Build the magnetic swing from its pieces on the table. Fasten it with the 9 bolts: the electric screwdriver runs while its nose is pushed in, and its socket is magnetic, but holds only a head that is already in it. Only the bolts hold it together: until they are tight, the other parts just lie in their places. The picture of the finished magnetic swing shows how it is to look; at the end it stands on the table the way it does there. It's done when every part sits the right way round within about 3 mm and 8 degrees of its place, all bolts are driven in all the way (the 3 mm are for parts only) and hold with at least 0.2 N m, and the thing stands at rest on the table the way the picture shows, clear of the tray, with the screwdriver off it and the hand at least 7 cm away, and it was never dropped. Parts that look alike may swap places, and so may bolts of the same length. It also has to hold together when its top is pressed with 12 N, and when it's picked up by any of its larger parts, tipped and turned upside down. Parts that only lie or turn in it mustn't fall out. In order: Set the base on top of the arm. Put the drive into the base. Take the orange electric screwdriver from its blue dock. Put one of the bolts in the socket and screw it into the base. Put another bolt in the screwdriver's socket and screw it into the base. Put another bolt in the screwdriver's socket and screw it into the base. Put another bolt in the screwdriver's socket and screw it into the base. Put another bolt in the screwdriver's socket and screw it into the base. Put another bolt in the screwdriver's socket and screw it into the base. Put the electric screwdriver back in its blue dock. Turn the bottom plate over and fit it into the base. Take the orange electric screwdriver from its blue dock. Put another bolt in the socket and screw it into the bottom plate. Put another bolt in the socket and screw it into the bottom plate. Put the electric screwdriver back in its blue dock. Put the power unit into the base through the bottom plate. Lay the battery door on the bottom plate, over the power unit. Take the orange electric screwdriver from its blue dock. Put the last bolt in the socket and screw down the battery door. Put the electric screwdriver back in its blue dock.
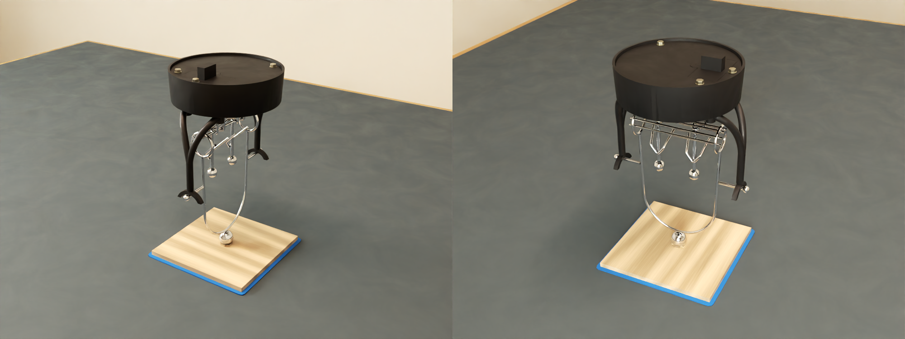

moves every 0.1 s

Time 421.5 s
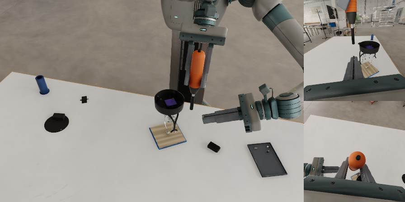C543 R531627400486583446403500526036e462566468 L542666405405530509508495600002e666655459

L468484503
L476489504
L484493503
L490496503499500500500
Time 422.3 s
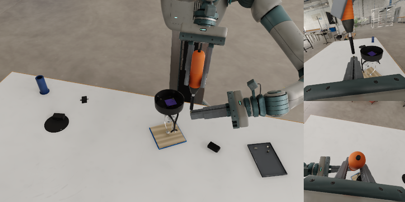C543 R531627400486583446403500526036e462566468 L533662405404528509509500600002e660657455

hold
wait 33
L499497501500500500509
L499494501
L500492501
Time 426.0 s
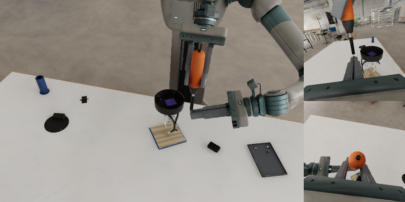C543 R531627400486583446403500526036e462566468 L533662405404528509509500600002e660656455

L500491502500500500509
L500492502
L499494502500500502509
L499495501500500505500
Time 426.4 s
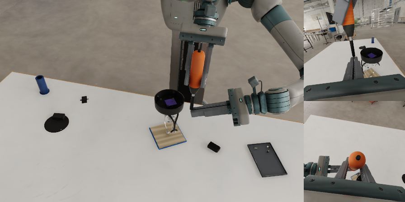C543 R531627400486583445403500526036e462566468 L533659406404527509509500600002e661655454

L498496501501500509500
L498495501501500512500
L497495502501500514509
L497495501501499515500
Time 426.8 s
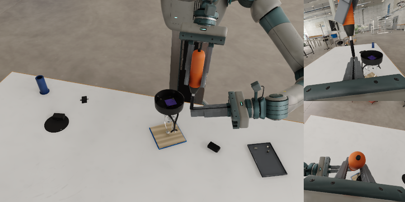C543 R531626400486583445403500526036e462566468 L533659406402515509509499600003e659662458

L498495501501499514500
L498495501501499512500
L499495501
L498494502
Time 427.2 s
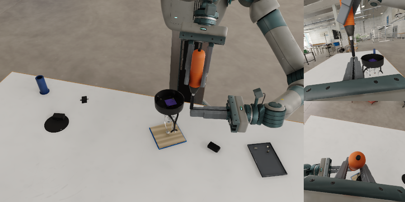C543 R531626400486582445403500526036e462566468 L532658406400501509509499600003e655670462

L499494502
hold
hold
L500497502
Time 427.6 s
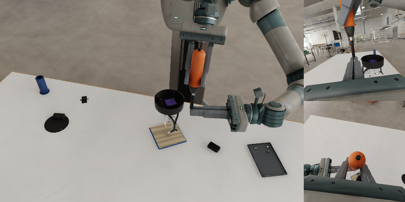C543 R531626400486582445403500526036e462566468 L532658406400501509509499600003e655670462

L500497501
hold
L499497500
hold
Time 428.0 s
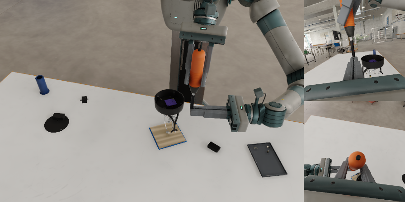C543 R531626400486582445403500526036e462566468 L532658406400501509509499600002e655670462

L499498501
L499499502
L499500502
L499500502
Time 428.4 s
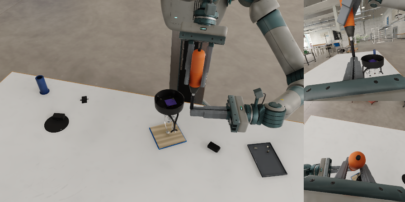C543 R531626400486582445403500526036e462566468 L532658406400501509509499600002e655670462

hold
hold
hold
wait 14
L500498501500500501514
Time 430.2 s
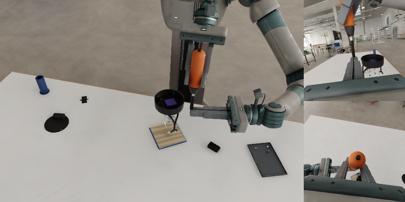C543 R531626400486583445403500526036e462566468 L532658406400500509509499600002e655671462

L500498501500500501510
hold
L501503502500500499500
L503508501500500498500
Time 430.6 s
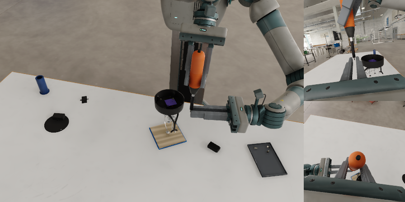C543 R531627400486583446403500526036e462566468 L533659406400500509509499600012e655671463

L505512501499500497500
L505513501499500497500
L504510501
hold
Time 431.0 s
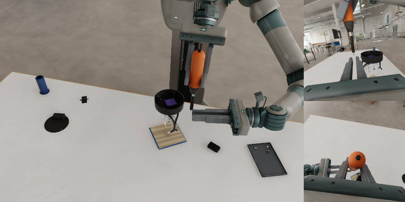C543 R531627400486583446403500526036e462566468 L534663405400503509509500600012e656671463

hold
hold
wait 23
R499497502 L499499502500500499503
R498493503 L498498507
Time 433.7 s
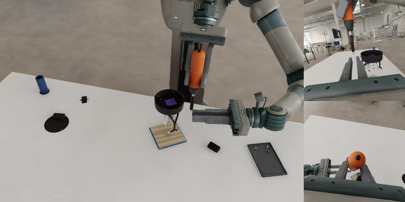C543 R531627400486583446403500526036e462566468 L534663405400504509509500600015e656671464

R495488506 L496497513500500500493
R486487516 L492496523
R476490527 L489495531500500500493
R466495537 L487494536
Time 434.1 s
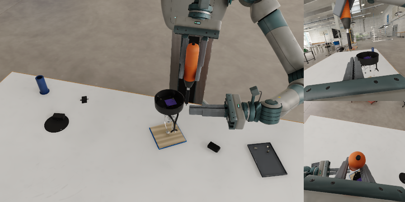C543 R525623405486582445403500526036e457564470 L532662413400504509509499600003e659671466

R462499542e460494519 L487493537500500500495
R466507539 L488494535
R472516532 L489495531
R483524521 L492498523
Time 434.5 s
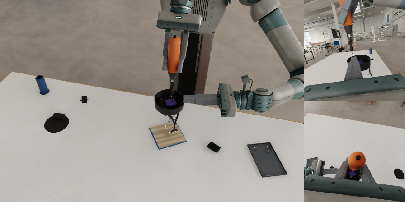C543 R514627418486582445403501525036e444563476 L528660425400504508508500600000e662671469

R491528511 L495503516
R497524505 L497505509
R499517503 L499505505
R499510502
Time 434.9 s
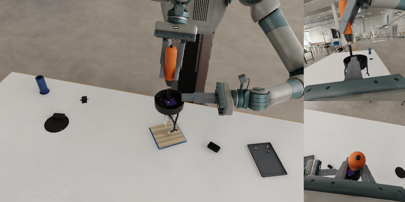C543 R513636419486583445403500526036e442568475 L527662428400503508508499600000e662672470

R499506502
hold
hold
R500499501
hold
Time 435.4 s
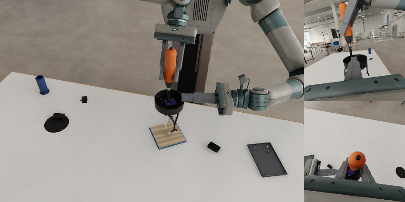C543 R513637419486583446403500526036e441569475 L527662428400503509509499600000e662673470

hold
R499498502
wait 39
R500499502
R500501501
R500502501
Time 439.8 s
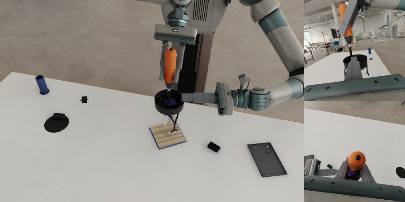C543 R513638419486583446403500526036e442570475 L527662428400503509509499600000e662673470

R499503501
hold
hold
R499499502
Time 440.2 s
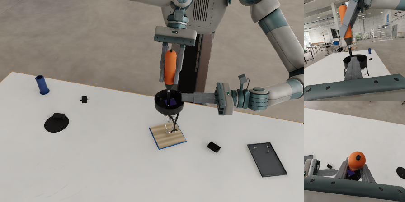C543 R513639419486583445403500526036e441571474 L527662428400503509509499600000e662673470

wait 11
R500499502
R500501502
R500502501
R499503501
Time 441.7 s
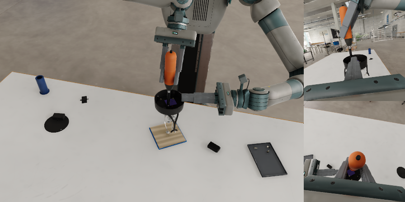C543 R513640419486583446403500526036e442571474 L527662428400503509509499600000e662673470

R499502501
R499503501
R499503501
R499503501
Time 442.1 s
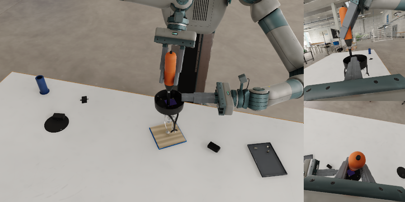C543 R513640419486583446403500526036e442572474 L527662428400503509509499600000e662673470

hold
hold
hold
hold
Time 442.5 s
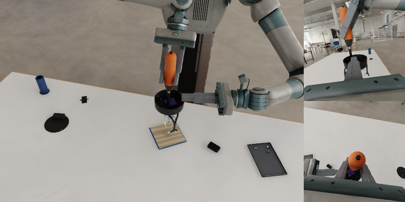C543 R513641419486583446403500526036e442572474 L527662428400503509509499600000e662673470

hold
hold
hold
hold
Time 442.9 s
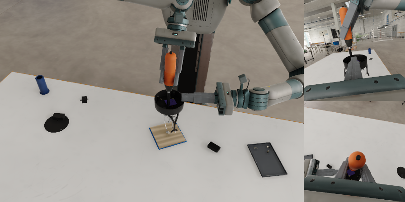C543 R513641419486583446403500526036e442572474 L527662428400503509509499600000e662673470

hold
hold
hold
hold
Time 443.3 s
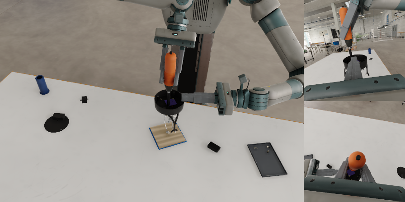C543 R513641419486583446403500526036e442572474 L527662428400503509509499600000e662673470

hold
hold
hold
hold
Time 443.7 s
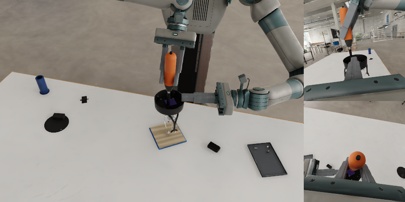C543 R513641419486583446403500526036e442572474 L527662428400503509509499600000e662673470

R499502501
hold
hold
hold
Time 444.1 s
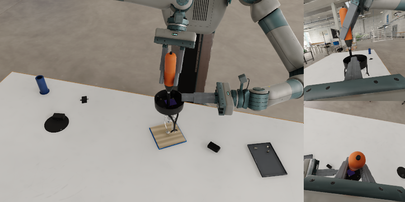C543 R513641419486583446403500526036e442572474 L527662428400503509509499600000e662673470

hold
R499502501
hold
hold
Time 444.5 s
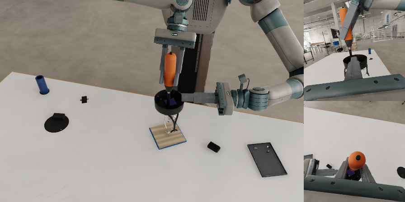C543 R513641419486583446403500526036e441572474 L527662428400503509509499600000e662673470

hold
hold
hold
hold
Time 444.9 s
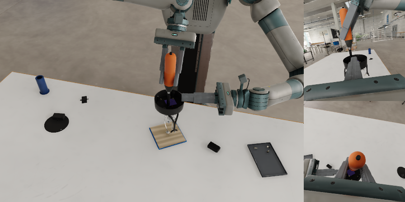C543 R513641419486583446403500526036e441572474 L527662428400503509509499600000e662673470

hold
R499502501
hold
hold
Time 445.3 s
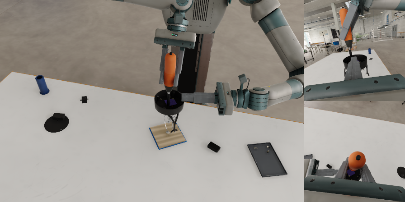C543 R513641419486583446403500526036e441572474 L527662428400503509509499600000e662673470

hold
hold
hold
hold
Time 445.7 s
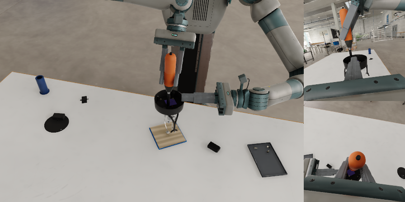C543 R513641419486583446403500525036e441572474 L527662428400503509509499600000e662673470

hold
R499502501
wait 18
L500500501
R499500501 L500501501
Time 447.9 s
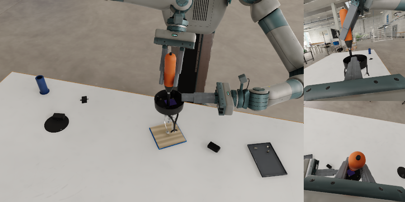C543 R513642419486583446403500526036e441572474 L527662428400503509509499600000e662673470

R499499501
R499498501
R499497501
R499496501
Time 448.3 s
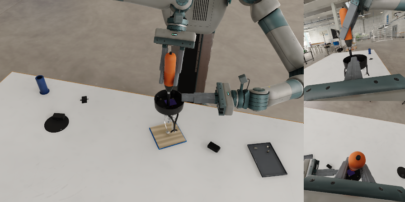C543 R513641419486583446403500526036e441572474 L527662428400503509509499600000e662673470

R499494502
R499492502
R500486501
R500481501 L500501502
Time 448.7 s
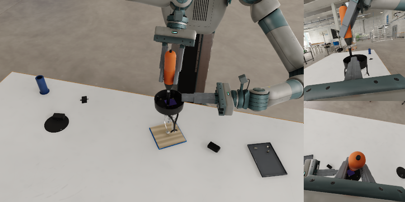C543 R513638419486583446403500526036e441571474 L527662428400503509509499600000e662673471

R500470502
R498459503500501500500
R482464510501504499500e488480516 L505499502
R463480518502508498500 L511496501
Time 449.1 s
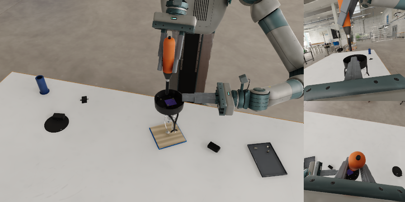C543 R510627420485583447404500528036e440564478 L528662428400503509509499600000e663673471

R447497526502511498500 L524491499500500498500
R441506530503513498500 L536485498499500497500
R440510532503514498500e458508530 L546484496498501488500
R442511531503514498500 L552488494498501476500
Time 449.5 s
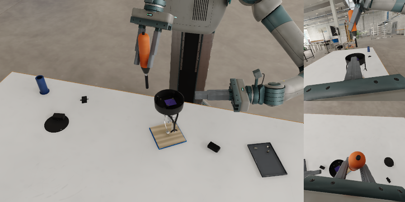C543 R489629431480585452410502543036e426565488 L541658426401512509509500600000e672665473

R443511531503513499500 L554492491497501466500
R442511532503513499500 L553496490497500460500
R441512533503513499500e462512536 L553498490497500458500
R441512532502514499500 L555498489497500456500
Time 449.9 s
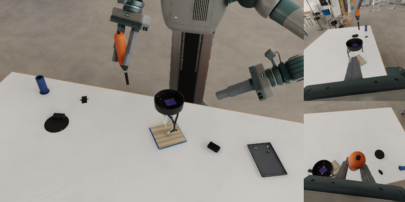C543 R469634441474587458418502557036e411570501 L560657423418556508509499600000e683638466

R441511532502514500500 L557497489496500456500
R442512532502514500500 L557495489496500456500
R443512531502514500500e470517545 L557493489496500457500
R443511530501514500500 L556492490497500457500
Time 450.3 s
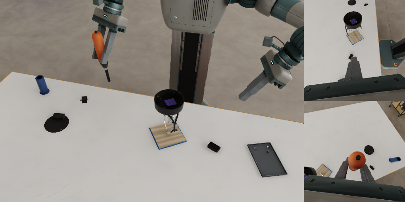C543 R448639452468588465429502570036e399575516 L581655418457590504508500600000e680623457

R442510530501513500500 L550491491497500462500
R441509531501513501500 L541490494498500468500e478473477
R441509532501514501500 L530493496498501477500e485475484
R442509533501514502500e481519549 L521495498499501484500
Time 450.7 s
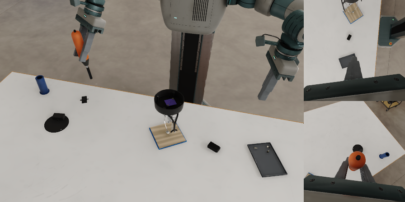C543 R427643463462588472441501581036e389583534 L595653415491600501508500600000e673614449

R443510532500514502500 L514498499499501489500
R444509531500513502500 L508497499500500493500e494488495
R444512531500514502500 L505500500500500496500
R444511531500513502500 Le499491499
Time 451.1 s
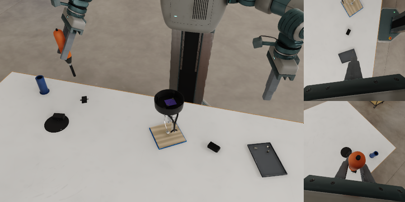C543 R406647474457588479455499589036e384590553 L597652415500600501508499600000e672609448

R445510532499514503500e495524544 L502500501
R446509532499513503500 L502499501e501491500
R445508531499513503500
R444507529499513503500
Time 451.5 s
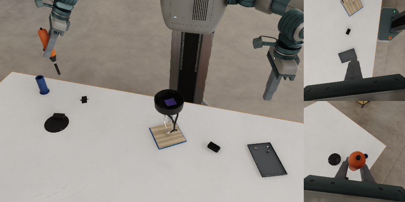C543 R386652485451586485470499595036e383599569 L598652415500600501508499600000e673606448

R444508529499513504500
R445508528498513504500 L501499501
R451506525498511504500
R460504521498509503500
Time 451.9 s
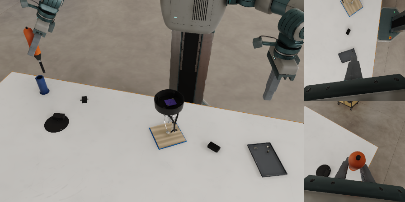C543 R367655495446584492485500599036e384604582 L598652415500600501508499600000e673606448

R472502515499506503500
R482501510499504502500
R490499506500503502500
R494498504500502501500
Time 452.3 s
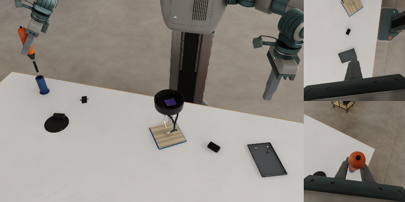C543 R360657499444583494490500600036e385606586 L598652415500600501508499600000e673606448

R497498502
R499498502
hold
R501498502
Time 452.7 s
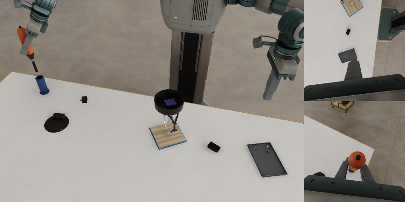C543 R359657499444583494491500600036e385606586 L598652415500600501508499600000e673606448

hold
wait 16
R502500501
R502506501
R503515501
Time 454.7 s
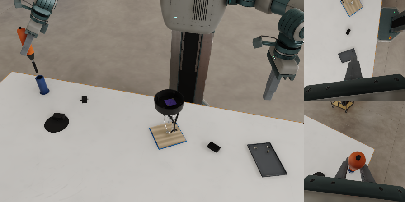C543 R359658499444583494491500600036e385606586 L598652415500600501508499600000e673606448

R503522501
R503527501499501500500
R502530501
R502532502
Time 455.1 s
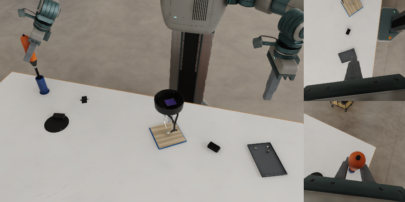C543 R360668499444583495492501600036e385607586 L598652415500600501508499600000e673606448

R502533502
R502532501
R501529501
R501523501
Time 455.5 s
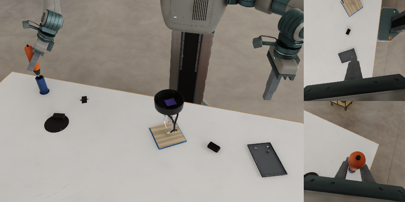C543 R360680499444582495492501600036e385608585 L598652415500600501508499600000e673606448

R501517501
R502511501
R502506500
R501503500
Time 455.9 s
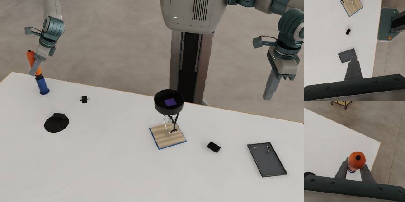C543 R360686499444583494492501600036e385608584 L598652415500600501508499600000e673606448

hold
hold
R501499500
hold
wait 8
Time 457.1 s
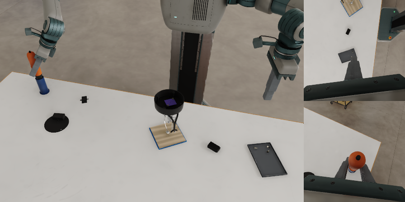C543 R360686499444583495492501600036e384608583 L598652415500600501508499600000e673606448

R501500500500500500515
R501500500500500500514
hold
hold
